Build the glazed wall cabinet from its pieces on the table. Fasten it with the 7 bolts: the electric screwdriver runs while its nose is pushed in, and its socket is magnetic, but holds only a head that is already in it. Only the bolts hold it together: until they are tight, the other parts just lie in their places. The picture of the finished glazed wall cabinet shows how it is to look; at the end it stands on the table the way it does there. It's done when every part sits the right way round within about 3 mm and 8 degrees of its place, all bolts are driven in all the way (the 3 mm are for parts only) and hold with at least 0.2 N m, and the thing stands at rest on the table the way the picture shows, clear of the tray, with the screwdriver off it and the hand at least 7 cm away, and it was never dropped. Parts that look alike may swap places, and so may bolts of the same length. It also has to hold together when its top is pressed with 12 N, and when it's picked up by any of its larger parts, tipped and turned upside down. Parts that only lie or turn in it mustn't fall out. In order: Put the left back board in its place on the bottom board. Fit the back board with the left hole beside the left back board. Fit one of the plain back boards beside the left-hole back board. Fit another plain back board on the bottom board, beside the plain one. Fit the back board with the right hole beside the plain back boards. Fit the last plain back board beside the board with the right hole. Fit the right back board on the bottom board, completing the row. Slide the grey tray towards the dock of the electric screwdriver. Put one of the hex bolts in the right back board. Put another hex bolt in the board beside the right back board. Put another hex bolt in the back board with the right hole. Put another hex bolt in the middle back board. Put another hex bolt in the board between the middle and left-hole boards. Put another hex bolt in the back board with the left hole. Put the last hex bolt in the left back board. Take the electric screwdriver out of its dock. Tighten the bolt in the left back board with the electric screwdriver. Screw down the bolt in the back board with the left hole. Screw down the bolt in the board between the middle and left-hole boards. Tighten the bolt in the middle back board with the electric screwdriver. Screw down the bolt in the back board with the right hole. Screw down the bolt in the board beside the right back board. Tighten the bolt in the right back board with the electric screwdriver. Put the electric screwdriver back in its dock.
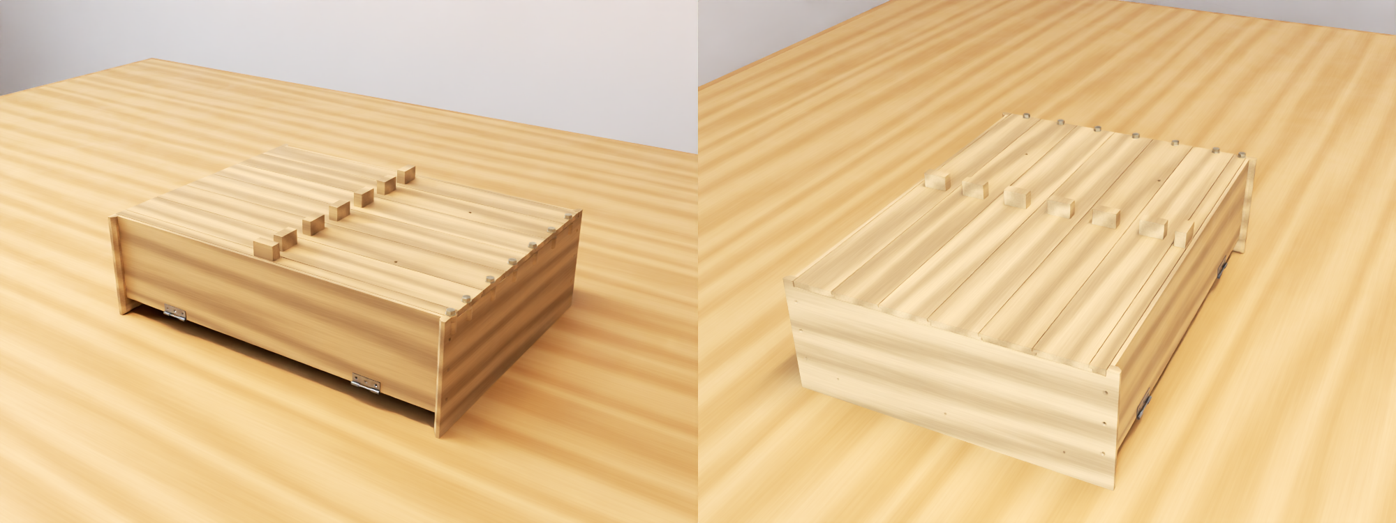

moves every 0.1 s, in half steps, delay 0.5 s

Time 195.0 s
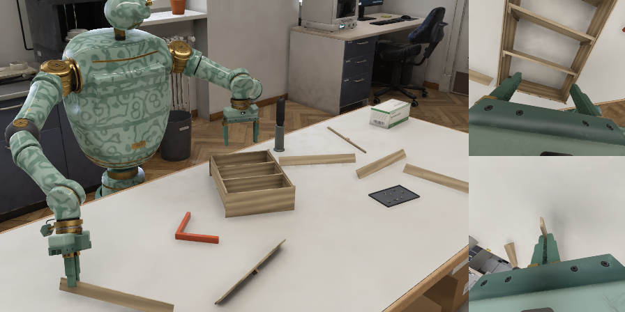C524 R401697496512588453531541586004e347629575 L505670647501599488403498475086e517645718

R532476609532496483500 L436476430463526494488
R532474609532498483500 L436478430461524495500
R532474609533498485500 L436478430461524495488e422550464
R532474609533498485500 L438478429461526495500
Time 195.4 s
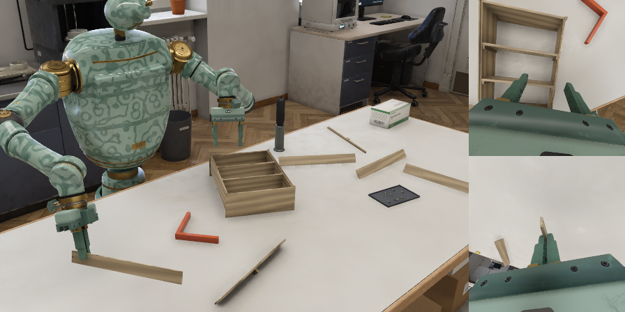C524 R407689514521593470533522592004e338624575 L493666632500593462400497493062e507658709

R531474608532498483500 L438480429463526494497
R531474610532496483500 L439482430466524495500
R533474611532496483500 L442486433469520496500e449518479
R534476609532498483500 L451496436473516496500
